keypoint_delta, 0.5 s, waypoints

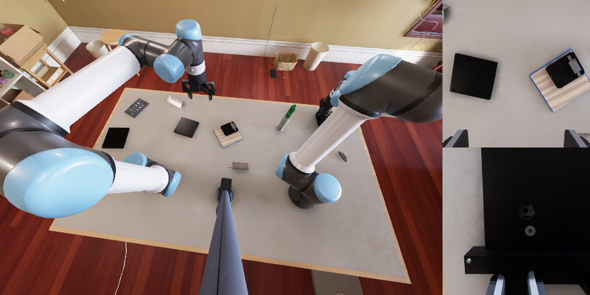R 669 805 634, 0 100 0, -6 0 -100, 18. L -99 541 517, 0 100 0, 99 0 -12, 85. Camera 842, 0 91 42, 100 0 0

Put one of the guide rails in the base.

R422499424487501479511501519 L500500500
